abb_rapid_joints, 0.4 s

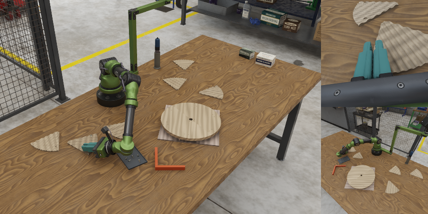R joints 19 74 -29 66 -66 107 -82, 246 -385 30, -89 -36 -29, -37 93 0, 6. Camera 1272 -1065 1079, -53 63 -57, 76 65 2
MoveAbsJ [19.3,73.5,-28.5,66.4,-66.1,107.5,-81.7], vmax, fine, tool0;
g_MoveTo 6.3;

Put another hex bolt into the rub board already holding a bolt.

MoveAbsJ [19.2,73.7,-28.5,66.4,-66.0,107.3,-81.0], vmax, fine, tool0;
g_MoveTo 13.3;
